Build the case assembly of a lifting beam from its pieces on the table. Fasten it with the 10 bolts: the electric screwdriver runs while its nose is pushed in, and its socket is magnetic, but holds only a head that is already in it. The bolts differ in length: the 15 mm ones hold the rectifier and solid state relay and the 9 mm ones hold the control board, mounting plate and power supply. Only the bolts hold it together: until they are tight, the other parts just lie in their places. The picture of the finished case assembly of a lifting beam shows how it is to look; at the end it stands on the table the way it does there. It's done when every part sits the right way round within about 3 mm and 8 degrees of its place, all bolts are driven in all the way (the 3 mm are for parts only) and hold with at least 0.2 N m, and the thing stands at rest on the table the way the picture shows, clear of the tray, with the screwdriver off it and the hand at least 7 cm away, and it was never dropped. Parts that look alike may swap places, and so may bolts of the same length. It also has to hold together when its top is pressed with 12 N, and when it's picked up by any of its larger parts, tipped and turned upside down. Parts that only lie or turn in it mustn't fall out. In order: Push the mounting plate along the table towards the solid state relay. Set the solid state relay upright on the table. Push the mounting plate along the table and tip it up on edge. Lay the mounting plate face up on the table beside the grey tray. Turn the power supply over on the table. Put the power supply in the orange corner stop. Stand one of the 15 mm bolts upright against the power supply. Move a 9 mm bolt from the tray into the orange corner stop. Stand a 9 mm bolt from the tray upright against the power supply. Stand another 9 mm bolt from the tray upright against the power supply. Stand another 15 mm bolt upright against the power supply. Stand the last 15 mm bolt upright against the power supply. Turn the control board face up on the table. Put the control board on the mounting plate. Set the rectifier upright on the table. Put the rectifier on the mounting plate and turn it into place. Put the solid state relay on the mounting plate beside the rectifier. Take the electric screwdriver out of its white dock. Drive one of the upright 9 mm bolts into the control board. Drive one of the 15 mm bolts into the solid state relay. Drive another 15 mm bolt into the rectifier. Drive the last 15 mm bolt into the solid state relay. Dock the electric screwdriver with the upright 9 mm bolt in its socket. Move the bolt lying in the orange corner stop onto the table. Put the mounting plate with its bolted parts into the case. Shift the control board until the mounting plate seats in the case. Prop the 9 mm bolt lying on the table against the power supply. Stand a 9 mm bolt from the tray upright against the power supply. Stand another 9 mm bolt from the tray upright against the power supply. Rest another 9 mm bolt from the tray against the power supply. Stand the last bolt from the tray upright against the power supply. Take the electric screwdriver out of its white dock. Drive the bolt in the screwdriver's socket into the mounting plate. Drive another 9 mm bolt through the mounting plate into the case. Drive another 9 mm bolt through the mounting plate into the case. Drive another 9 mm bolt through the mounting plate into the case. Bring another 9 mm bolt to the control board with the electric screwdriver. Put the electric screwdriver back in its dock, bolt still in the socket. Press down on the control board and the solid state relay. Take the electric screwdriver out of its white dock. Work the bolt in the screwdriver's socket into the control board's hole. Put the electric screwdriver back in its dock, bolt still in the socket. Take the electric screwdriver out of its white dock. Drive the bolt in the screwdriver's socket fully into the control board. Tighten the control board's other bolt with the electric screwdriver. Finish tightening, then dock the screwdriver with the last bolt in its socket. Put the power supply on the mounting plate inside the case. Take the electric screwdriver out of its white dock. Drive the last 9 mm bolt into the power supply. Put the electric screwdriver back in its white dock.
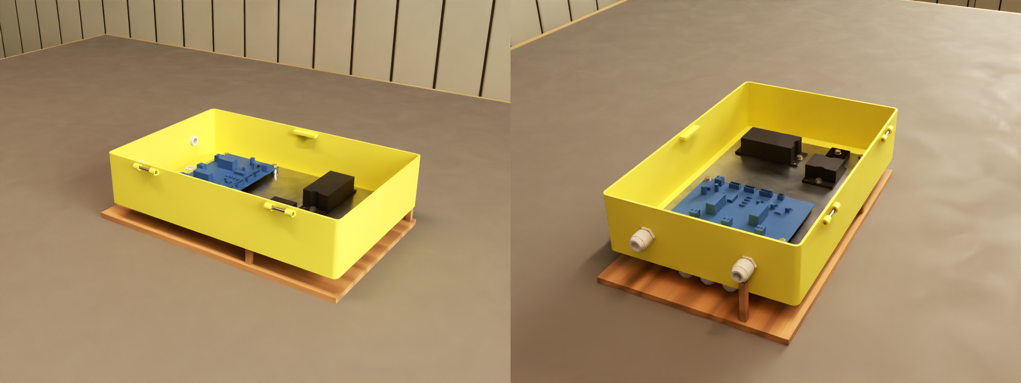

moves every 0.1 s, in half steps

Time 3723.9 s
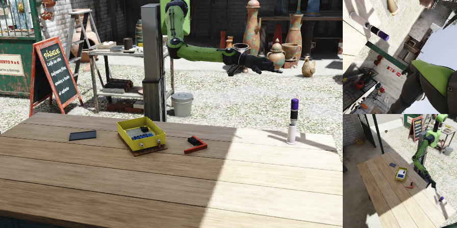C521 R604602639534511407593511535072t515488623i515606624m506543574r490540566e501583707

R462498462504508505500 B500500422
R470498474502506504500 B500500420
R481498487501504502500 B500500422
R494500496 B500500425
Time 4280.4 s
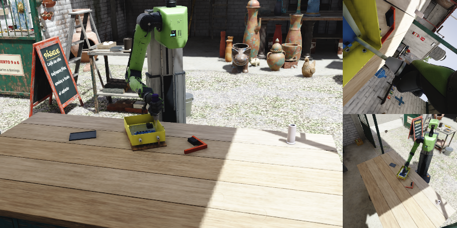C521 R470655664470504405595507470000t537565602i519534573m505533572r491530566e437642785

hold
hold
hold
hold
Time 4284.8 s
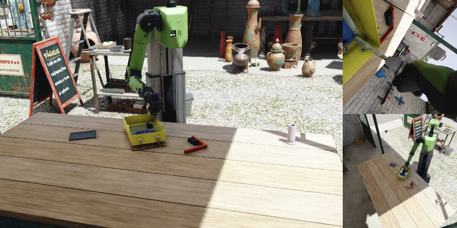C521 R470654664470505405595506470000t537565602i520534573m505533572r491530566e437642785

hold
hold
hold
Ri502510481
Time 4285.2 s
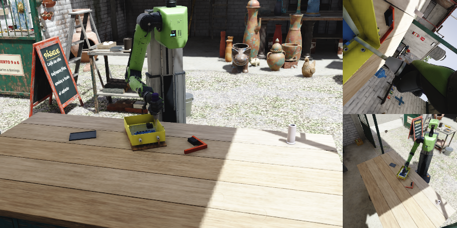C521 R470654664470505405595506470000t537565602i520534573m505533572r491530566e437642785

Rt497506496
Rr498513487
hold
hold
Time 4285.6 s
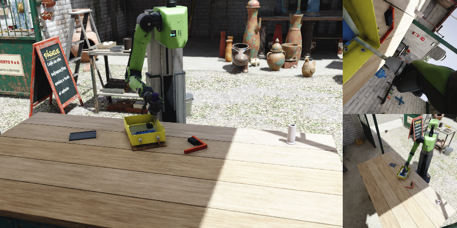C521 R470654664470505405595506470000t537565601i519534573m505533572r491530566e437642785

hold
hold
hold
Rr499514488
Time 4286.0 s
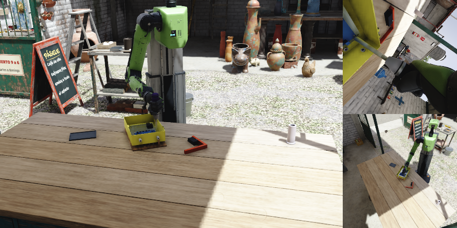C521 R470654664470505405595506470000t537565601i519534573m505533572r491530566e437642785

hold
hold
hold
Rt497506497
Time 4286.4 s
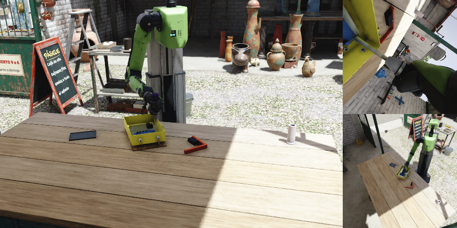C521 R470654664470505405595506470000t537565601i519534573m505533572r491530566e437642785

hold
hold
hold
hold
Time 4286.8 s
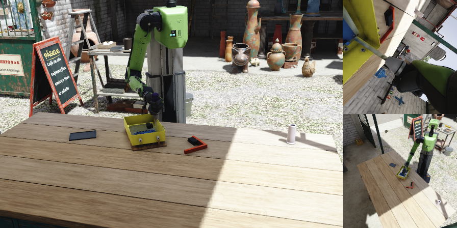C521 R470654664470505405595506470000t537565602i519534573m505533572r491530566e437642785

hold
hold
hold
hold
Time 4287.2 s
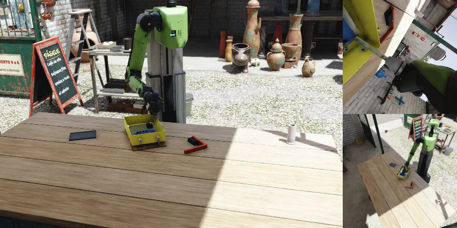C521 R470654664470505405595506470000t537565602i519534573m505533572r491530566e437642785

hold
hold
hold
Rm501512485
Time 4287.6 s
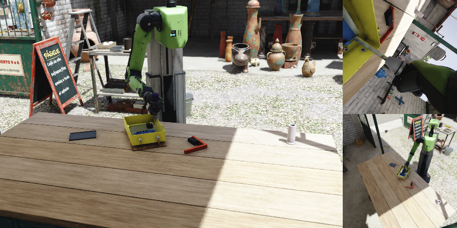C521 R470654664470505405595506470000t537565602i519534573m505533572r491530566e437642785

hold
hold
Rm500512485
hold
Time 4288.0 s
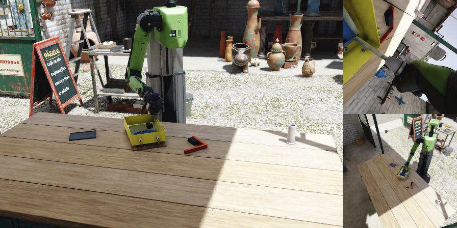C521 R470654664470505405595506470000t537565602i519534573m506533572r491530566e437642785

hold
hold
Rr499514488
hold
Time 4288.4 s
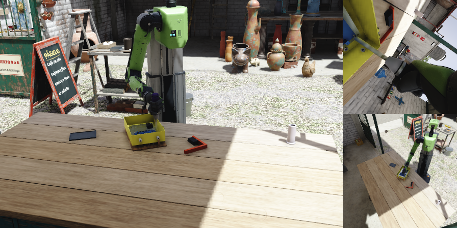C521 R470654664470505405595506470000t537565602i519534573m506533572r491530566e437642785

hold
hold
hold
hold
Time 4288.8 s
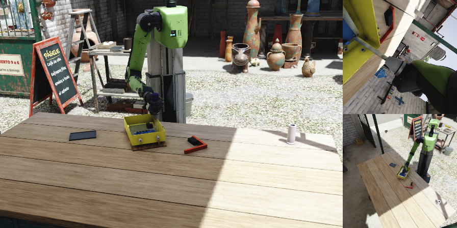C521 R470654664470505405595506470000t537565602i519534573m506533572r491530566e437642785

Rm499512485
Ri503510481
hold
hold
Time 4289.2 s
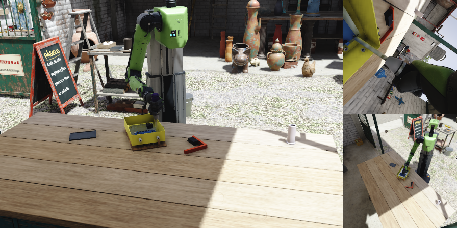C521 R470654664470505405595506470000t537565602i520534573m505533572r491530566e437642785

hold
Rm500512485
hold
hold
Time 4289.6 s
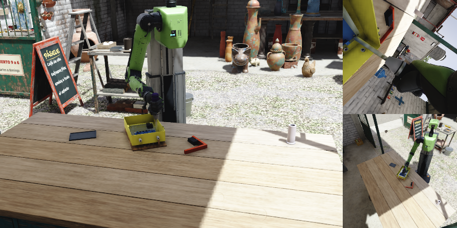C521 R470654664470505405595506470000t537565602i520534573m505533572r491530566e437642785

hold
hold
hold
hold
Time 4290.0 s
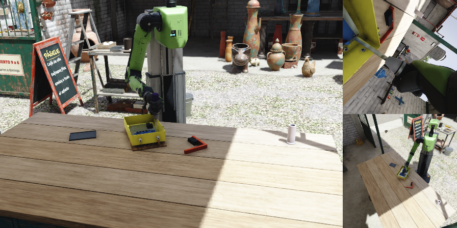C521 R470654664470505405595506470000t537565602i520534573m505533572r491530566e437642785

hold
hold
hold
hold
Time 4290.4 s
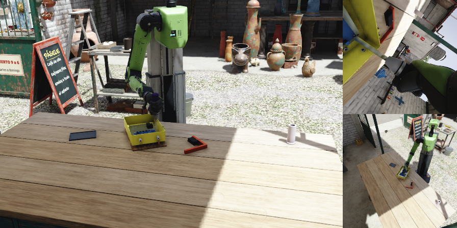C521 R470654664470505405595506470000t537565602i520534573m505533572r491530566e437642785

R501496502
R501492502
R501488502
R499486503
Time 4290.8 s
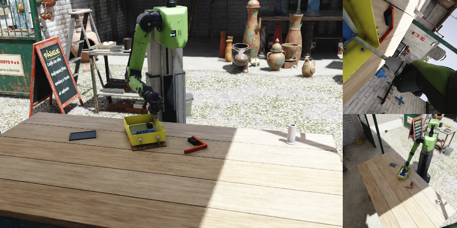C521 R470653664470505405595506470000t537565602i520534573m505533572r491530566e437642785

R499486503
R499488503
hold
Rr498514488
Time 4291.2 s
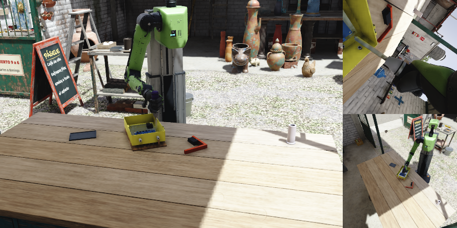C521 R470651664470505405595506471000t537565602i520534573m505533572r491530566e436641785

Ri502510481
hold
hold
hold
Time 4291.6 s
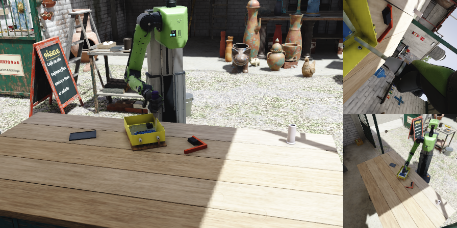C521 R470651664470505405595506471000t537565602i519534573m505533572r491530566e436641785

hold
hold
hold
hold
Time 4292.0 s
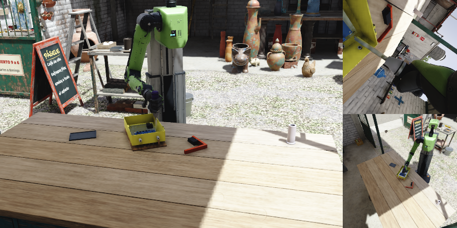C521 R470651664470504405595506471000t537565602i519534573m505533572r491530566e436641785

hold
Rr499514488
hold
hold
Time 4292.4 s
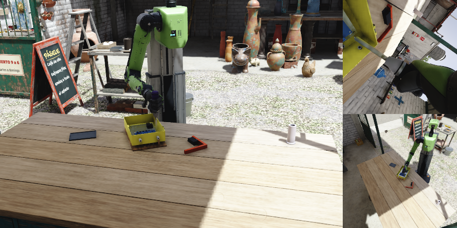C521 R470651664470504405595506471000t537565602i519534573m505533572r491530566e436641785

Rm501512485
hold
hold
Rm500512485
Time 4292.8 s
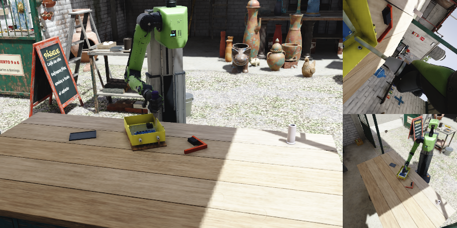C521 R470651664470504405595506471000t537565602i519534573m506533572r491530566e436641785

hold
hold
hold
hold
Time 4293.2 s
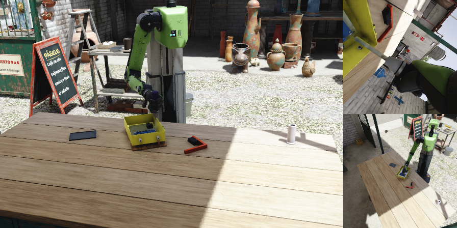C521 R470651664470505405595506471000t537565602i519534573m506533572r491530566e436641785

hold
Ri503510481
hold
Rm499512485
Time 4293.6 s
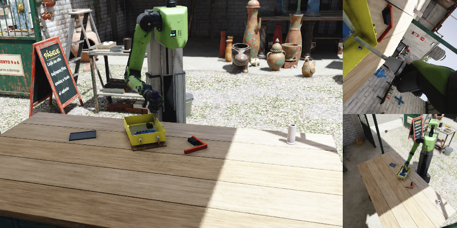C521 R470651664470505405595506471000t537565602i520534573m506533572r491530566e436641785

hold
hold
hold
hold
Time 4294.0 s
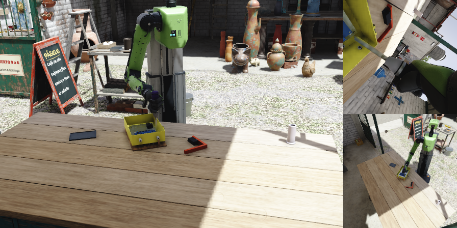C521 R470651664470505405595506471000t537565602i520534573m505533572r491530566e436641785

Rm500512485
hold
hold
hold
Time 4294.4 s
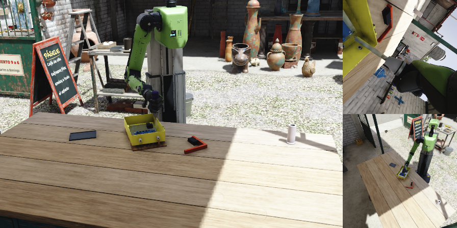C521 R470651664470504405595506471000t537565602i520534573m505533572r491530566e436641785

hold
hold
hold
hold
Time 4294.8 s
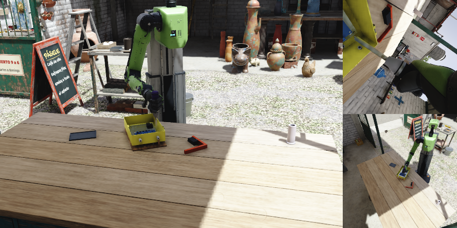C521 R470651664470504405595506471000t537565602i520534573m505533572r491530566e436641785

hold
hold
hold
hold
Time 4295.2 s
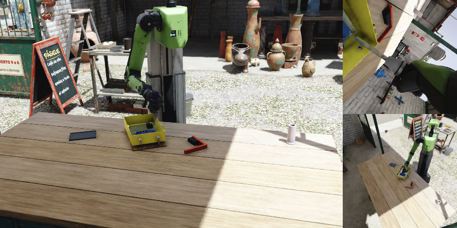C521 R470651664470505405595506471000t537565602i520534573m505533572r491530566e436641785

Rt498507496
hold
Ri502510481
hold
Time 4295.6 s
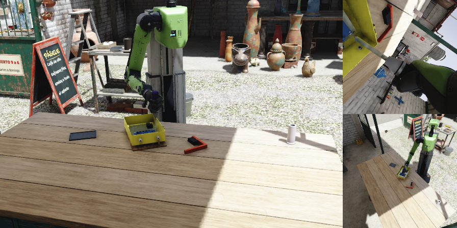C521 R470651664470504405595506471000t537565602i520534573m505533572r491530566e436641785

hold
hold
hold
hold
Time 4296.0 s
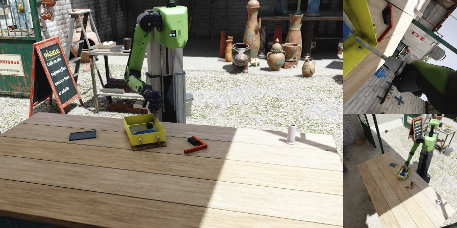C521 R470651664470504405595506471000t537565602i519534573m505533572r491530566e436641785

hold
hold
hold
Rt497506496
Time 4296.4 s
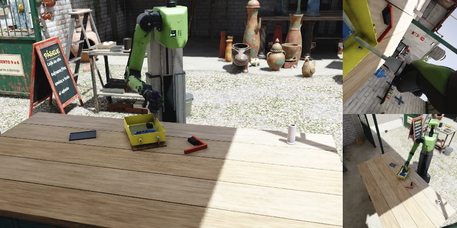C521 R470651664470505405595506471000t537565602i519534573m505533572r491530566e436641785

hold
hold
Rt497506497
hold
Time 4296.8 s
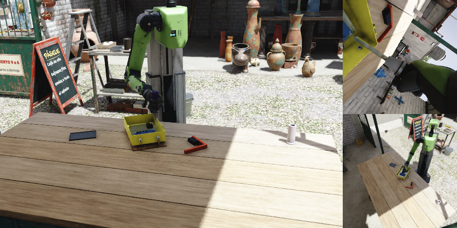C521 R470651664470504405595506471000t537566601i519534573m505533572r491530566e436641785

hold
hold
hold
hold
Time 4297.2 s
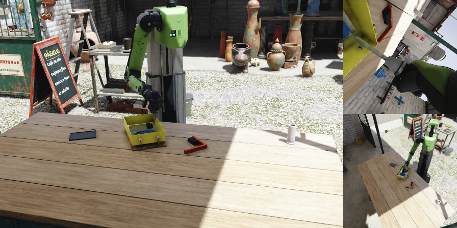C521 R470651664470504405595506471000t537565602i519534573m505533572r491530566e436641785

hold
hold
hold
hold
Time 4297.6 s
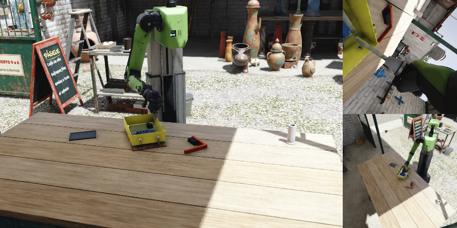C521 R470651664470505405595506471000t537565602i519534573m505533572r491530566e436641785

Rm501512485
hold
hold
Rt496506497
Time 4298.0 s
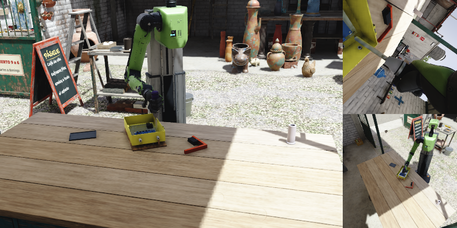C521 R470651664470505405595506471000t537565602i519534573m506533572r491530566e436641785

Rm500512485
hold
hold
hold
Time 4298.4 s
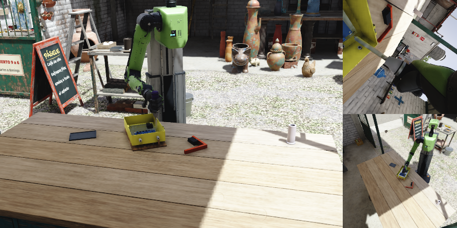C521 R470651664470504405595506471000t536565602i519534573m506533572r491530566e436641785

Rt497506496
Rm499512485
Ri503510481
Rr498514488
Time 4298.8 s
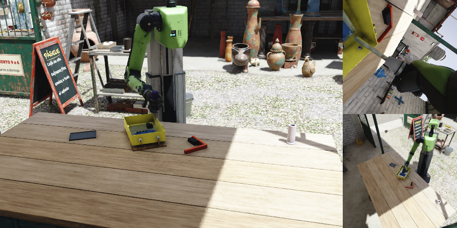C521 R470651664470504405595506471000t536565602i519534573m505533572r491530566e436641785

hold
hold
hold
hold
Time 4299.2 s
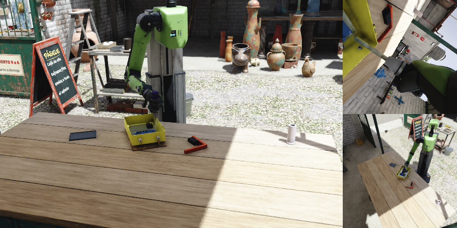C521 R470651664470505405595506471000t536565602i520534573m505533572r491530566e436641785

hold
hold
Rm500512485
hold
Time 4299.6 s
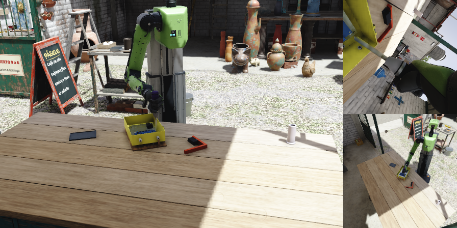C521 R470651664470504405595506471000t536565602i520534573m505533572r491530566e436641785

Rt498506497
hold
Rr499514488
hold
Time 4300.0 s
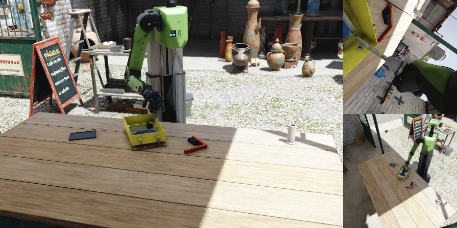C521 R470651664470504405595506471000t537565602i520534573m505533572r491530566e436641785

hold
Rt497506496
hold
hold
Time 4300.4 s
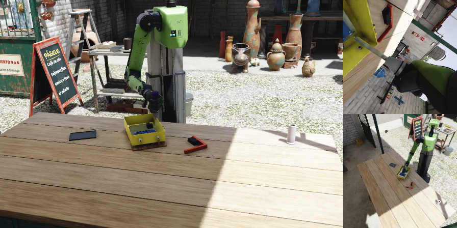C521 R470651664470504405595506471000t537565602i520534573m505533572r491530566e436641785

hold
hold
hold
hold
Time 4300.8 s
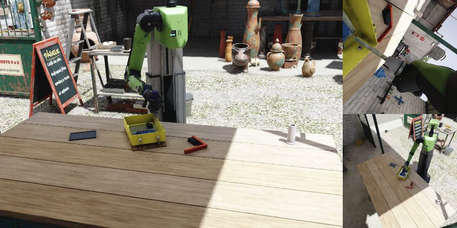C521 R470651664470505405595506471000t537565602i520534573m505533572r491530566e436641785

hold
Rm501512485
hold
hold
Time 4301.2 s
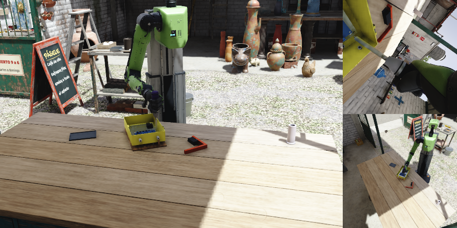C521 R470651664470505405595506471000t537565602i520534573m506533572r491530566e436641785

Ri502510481
hold
Rm500512485
hold
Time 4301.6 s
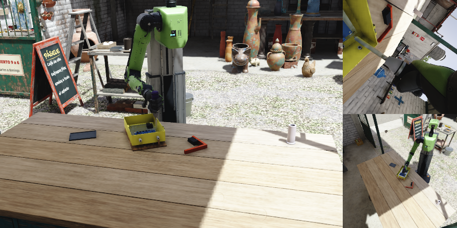C521 R470651664470504405595506471000t537565602i519534573m506533572r491530566e436641785

hold
hold
Rm499512485
hold
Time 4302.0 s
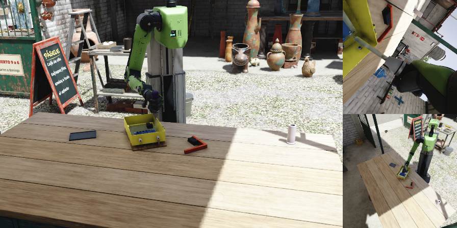C521 R470651664470505405595506471000t537565602i519534573m506533572r491530566e436641785

hold
hold
hold
hold
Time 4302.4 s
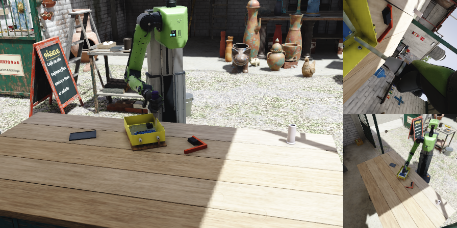C521 R470651664470504405595506471000t537565602i519534573m505533572r491530566e436641785

hold
hold
hold
Rt497505497
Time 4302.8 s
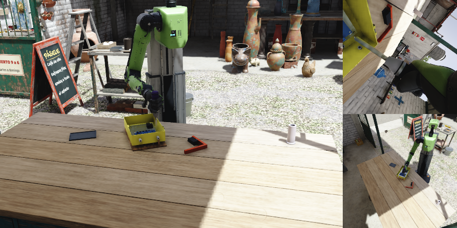C521 R470651664470504405595506471000t537565602i519534573m505533572r491530566e436641785

hold
hold
hold
Rm500512486
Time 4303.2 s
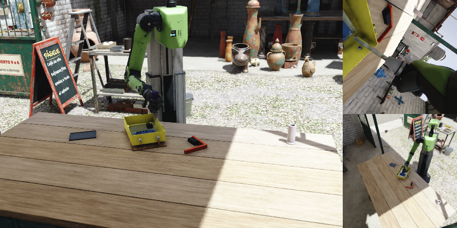C521 R470651664470505405595506471000t537565601i519534573m505533572r491530566e436641785

hold
hold
hold
hold
